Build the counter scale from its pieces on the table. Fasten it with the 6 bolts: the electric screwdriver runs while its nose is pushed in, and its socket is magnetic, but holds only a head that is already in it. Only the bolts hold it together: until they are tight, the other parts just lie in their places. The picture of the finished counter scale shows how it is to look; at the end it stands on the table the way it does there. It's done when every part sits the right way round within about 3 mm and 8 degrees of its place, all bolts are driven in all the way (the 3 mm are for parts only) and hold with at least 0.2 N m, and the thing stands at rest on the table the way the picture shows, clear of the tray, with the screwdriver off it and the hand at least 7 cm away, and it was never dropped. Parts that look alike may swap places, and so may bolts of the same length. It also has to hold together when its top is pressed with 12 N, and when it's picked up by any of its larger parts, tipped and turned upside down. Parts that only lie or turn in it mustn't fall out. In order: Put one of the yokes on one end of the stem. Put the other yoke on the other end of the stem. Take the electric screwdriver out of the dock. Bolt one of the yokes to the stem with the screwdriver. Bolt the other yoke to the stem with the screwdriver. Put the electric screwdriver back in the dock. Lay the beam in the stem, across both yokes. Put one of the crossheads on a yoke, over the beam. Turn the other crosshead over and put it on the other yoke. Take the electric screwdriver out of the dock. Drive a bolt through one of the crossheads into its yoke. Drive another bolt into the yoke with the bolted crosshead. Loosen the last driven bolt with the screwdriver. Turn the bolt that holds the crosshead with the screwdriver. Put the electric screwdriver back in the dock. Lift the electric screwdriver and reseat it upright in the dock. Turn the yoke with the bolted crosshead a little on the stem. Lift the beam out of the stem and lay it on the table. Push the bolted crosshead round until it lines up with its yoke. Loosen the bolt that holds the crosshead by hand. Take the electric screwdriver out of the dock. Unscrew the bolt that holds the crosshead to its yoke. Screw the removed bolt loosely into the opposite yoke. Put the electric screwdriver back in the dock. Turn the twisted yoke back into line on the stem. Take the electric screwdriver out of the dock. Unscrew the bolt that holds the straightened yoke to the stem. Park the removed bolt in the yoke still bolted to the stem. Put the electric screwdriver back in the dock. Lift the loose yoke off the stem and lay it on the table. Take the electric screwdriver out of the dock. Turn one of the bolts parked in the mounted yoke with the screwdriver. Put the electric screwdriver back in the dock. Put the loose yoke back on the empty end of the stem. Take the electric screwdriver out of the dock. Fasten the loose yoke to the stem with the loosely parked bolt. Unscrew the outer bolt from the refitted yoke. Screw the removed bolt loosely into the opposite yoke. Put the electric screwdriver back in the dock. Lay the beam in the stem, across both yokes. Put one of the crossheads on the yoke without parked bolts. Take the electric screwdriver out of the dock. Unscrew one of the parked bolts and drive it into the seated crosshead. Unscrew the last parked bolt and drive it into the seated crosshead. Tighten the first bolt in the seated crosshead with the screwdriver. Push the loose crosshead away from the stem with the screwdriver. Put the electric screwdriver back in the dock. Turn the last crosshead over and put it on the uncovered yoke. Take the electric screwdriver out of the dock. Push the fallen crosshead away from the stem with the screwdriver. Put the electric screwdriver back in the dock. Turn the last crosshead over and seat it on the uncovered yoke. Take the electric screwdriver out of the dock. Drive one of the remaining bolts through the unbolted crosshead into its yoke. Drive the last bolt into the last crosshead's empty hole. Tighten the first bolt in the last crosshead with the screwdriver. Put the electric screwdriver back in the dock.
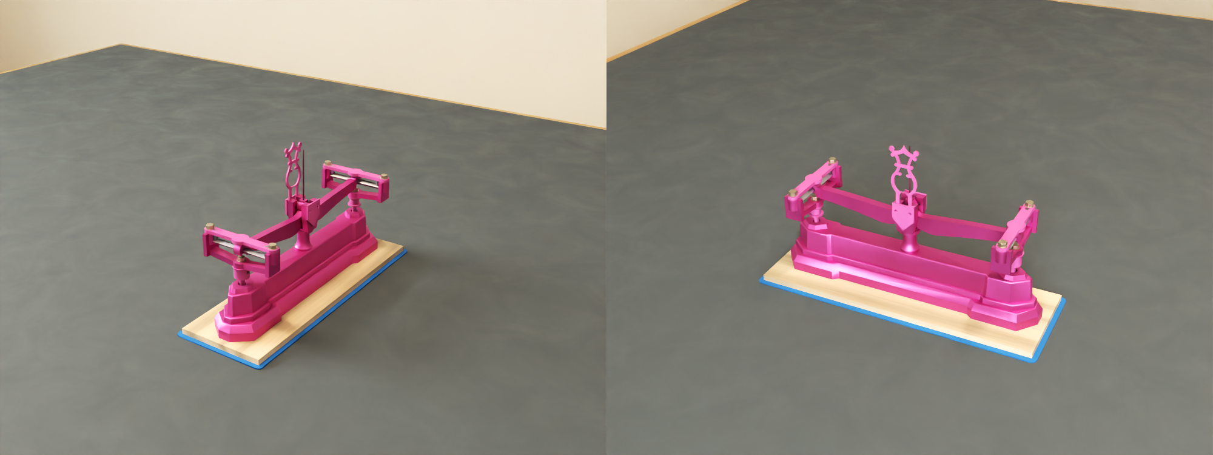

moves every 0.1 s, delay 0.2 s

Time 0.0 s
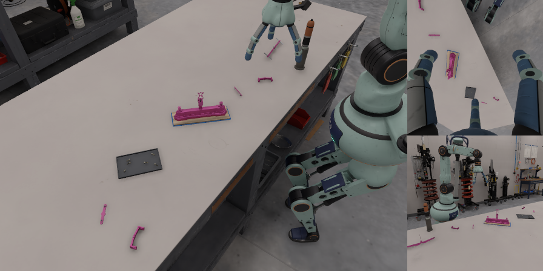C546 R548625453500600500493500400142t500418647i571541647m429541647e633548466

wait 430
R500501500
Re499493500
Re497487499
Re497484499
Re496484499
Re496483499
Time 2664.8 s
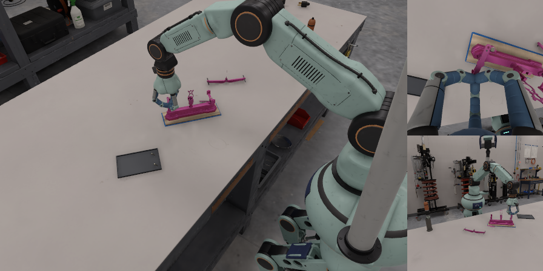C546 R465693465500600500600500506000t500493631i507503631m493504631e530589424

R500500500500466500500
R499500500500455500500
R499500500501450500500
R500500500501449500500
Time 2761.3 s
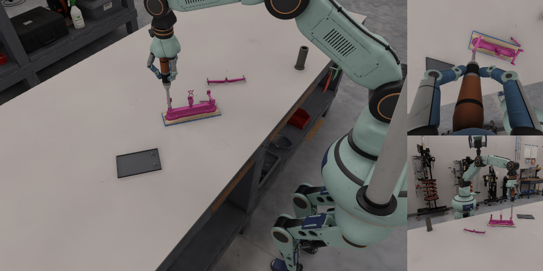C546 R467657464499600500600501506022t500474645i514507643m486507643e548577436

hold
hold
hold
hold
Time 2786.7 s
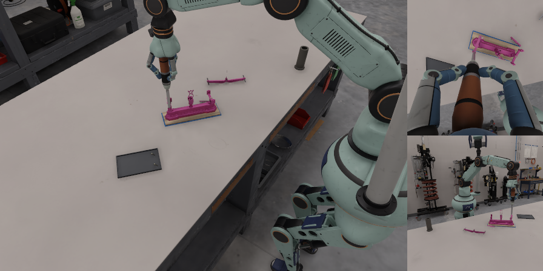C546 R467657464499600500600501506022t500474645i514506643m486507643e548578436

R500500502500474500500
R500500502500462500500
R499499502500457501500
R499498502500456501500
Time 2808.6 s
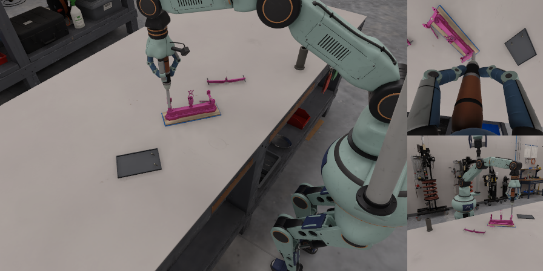C546 R464657464501600500429501429022t500474645i514506643m486507643e545582435

R502499498500456500500
R502499499500456500500t500530483
R503499499500456500500
R503499499500464500500
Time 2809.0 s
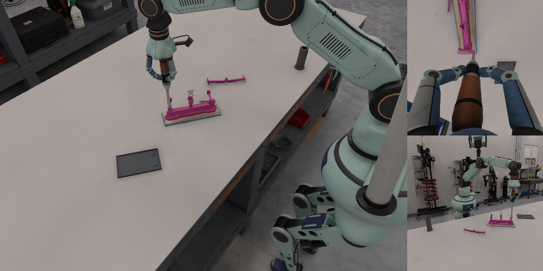C546 R465657463501600501489501401022t500474645i514506643m486507643e546580435

R502499499500473500500
R501499500500484500500
hold
hold
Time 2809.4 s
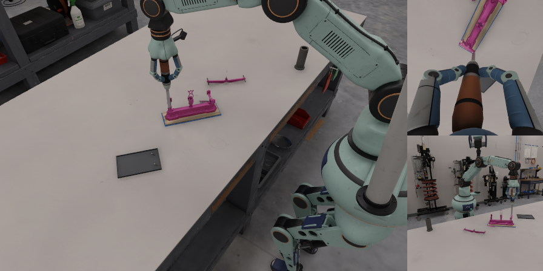C546 R466657463500600501535501406022t500474645i514506643m486506643e547579435

hold
hold
hold
hold
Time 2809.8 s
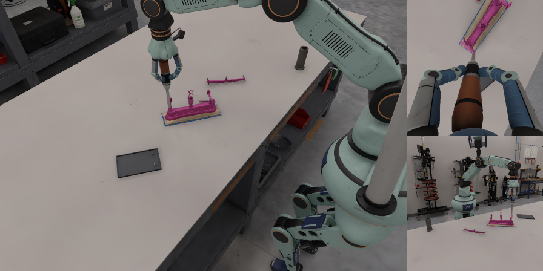C546 R466657463500600501540501408022t500474645i514506643m486507643e547579435

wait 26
R500498499
R500497499
R500494500
R500490500
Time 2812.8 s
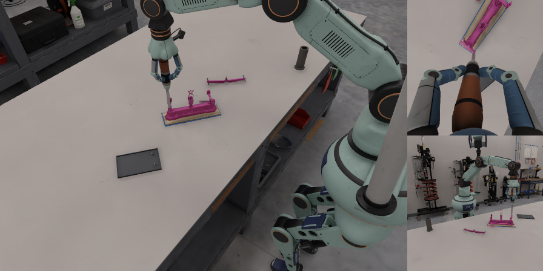C546 R466657463500600501540501408022t500474645i514506643m486507643e547579435

R501489500500503500500t500531482
R500490499500507500500
R499492499500514500500
R499494500500520501500t500530483
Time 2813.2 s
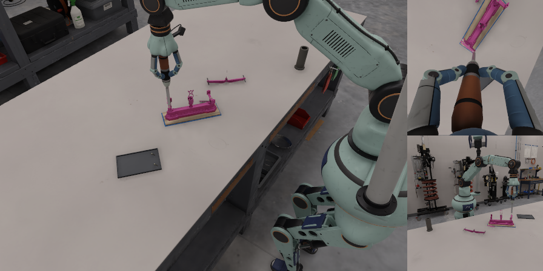C546 R466653463500600501535501406022t500474645i514506643m486507643e548578434

R500496500500526501500
R500498500500530501500
R499499500500532501500
R499500501499533501500
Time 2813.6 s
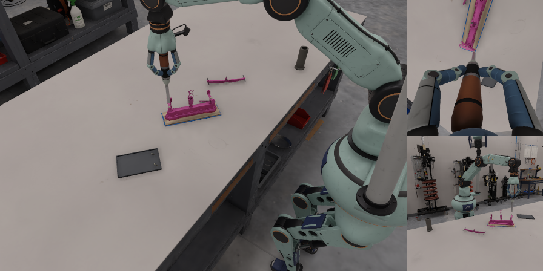C546 R465651463499600502497502400022t500474645i514506643m486507643e548577434

R500500501499533501500
R500500501500533500500
R500500500500532500500
R499500500499532501500
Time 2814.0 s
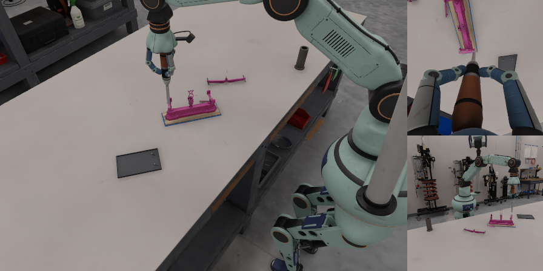C546 R465652463499600502449501414022t500474645i514506643m486507643e547578434

R500499501499532501500
R500499501500533501500t500531482i478480482
R500500501500533501500
R500500500499533501500
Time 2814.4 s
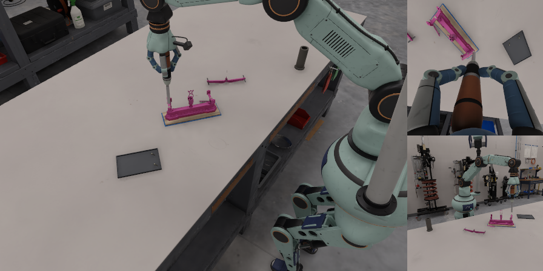C546 R465652463499600501414500449022t500474645i514506643m486507643e547578435

R500500501499533501500
R500500502499533501500i478480481
R500501502499532500500t500530483
R501501502499532500500
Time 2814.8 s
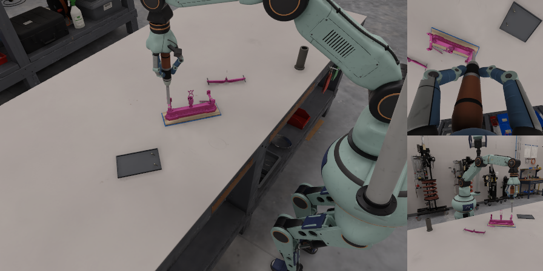C546 R465652464498600501400498497022t500474645i514506643m486507643e548578435

R501500502500533501500
R501499501500533501500t500531482
R501500501499533500500
R501500501499533500500
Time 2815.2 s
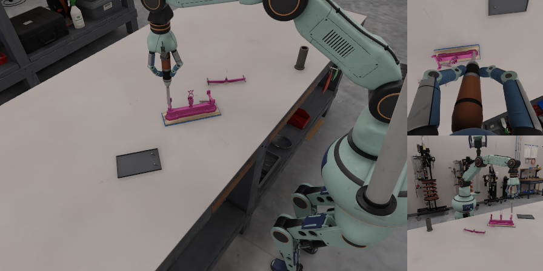C546 R465653464498600501411498546022t500474645i514506643m486507643e548578435

R501500501499532501500t500530483
R502499501499532501500
R502499501499533500500t500531482
R501500501499533500500
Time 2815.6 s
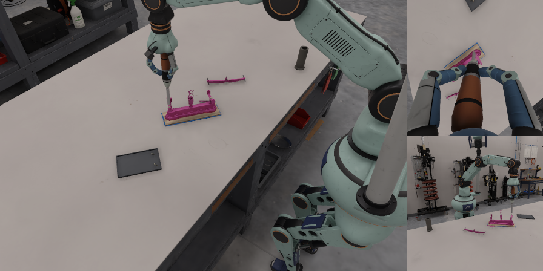C546 R465653465498600501439498579022t500474645i514506643m486507643e548578435

R501501500499533500500
R502500500499533500500t500530483
R502500500499533501500
R501500500499533501500t500531482
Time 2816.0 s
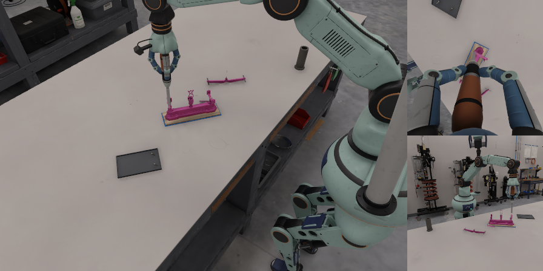C546 R466654465499600500485499599022t500474645i514506643m486507643e548578436

R501500500499532500500
R501500499499532500500
R502500499499533500500t500530483
R502499500499533500500
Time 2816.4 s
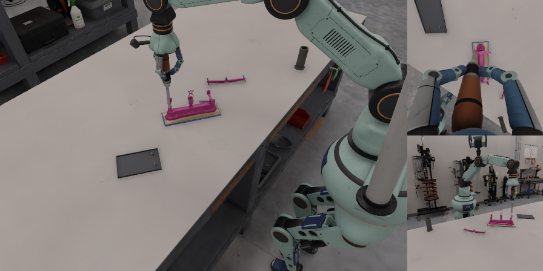C546 R466654465498600500535501594022t500474645i514506643m486507643e548577436

R501499500500532500500t500531482
R501500499500533500500
R501500498499533500500
R501499499499532500500t500530483
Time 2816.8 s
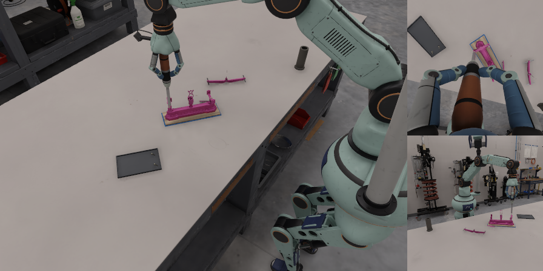C546 R467655465499600500580501560022t500474645i514506643m486507643e549577436

R501500499499530500500
R501500499499526500500t500531482
R500500499500520500500
R500499499500513500500
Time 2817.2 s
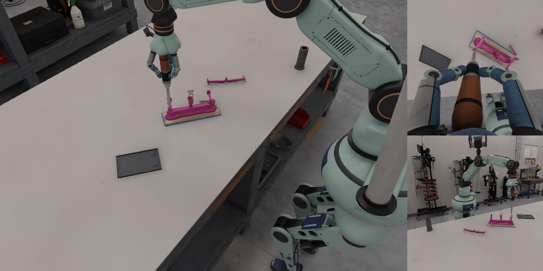C546 R467655464499600500598501519022t500474645i514506643m486507643e549576436

R500499500500507500500t500530483
hold
R500499500t500531482
hold
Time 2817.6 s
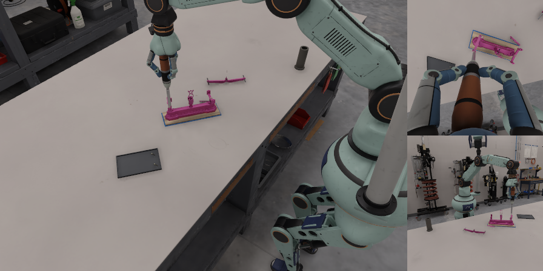C546 R467655464499600500600501506022t500474645i514506643m486507643e549576435

hold
Rt500530483
hold
hold
Rt500531482
hold
hold
Rt500530483
hold
hold
Rt500531482
hold
hold
Rt500530483
hold
hold
Rt500531482
hold
hold
Rt500530483
hold
hold
Rt500531482
hold
hold
Rt500530483
hold
hold
Rt500531482
hold
hold
Rt500530483
hold
hold
Rt500531482
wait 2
Rt500530483
hold
R500500500
Rt500531482
R499501501
R499502501
R499503501t500530483
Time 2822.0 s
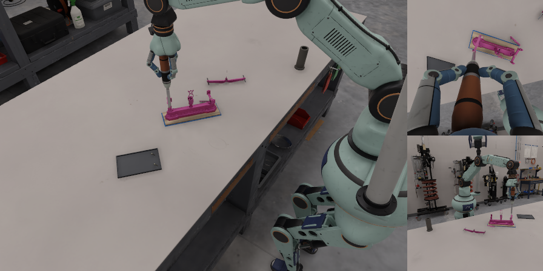C546 R467655464499600500600501506022t500474645i514506643m486507643e549577436

R500503500
R500503500
R500503500
R500499500
